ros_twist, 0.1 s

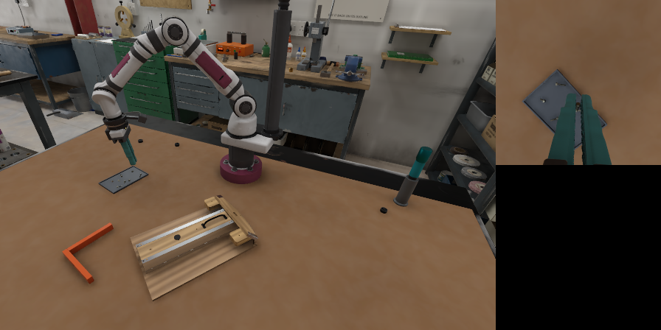R 236 -318 100, -10 7 -99, 85 52 -5, 6. Camera 785 336 599, -78 -30 -55, -39 92 4

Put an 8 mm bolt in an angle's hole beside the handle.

twist: {linear: {x: 0.093, y: 0.213, z: 0.017}, angular: {x: 0.41, y: 0.48, z: 0.26}}
gripper: {position: 0.004}
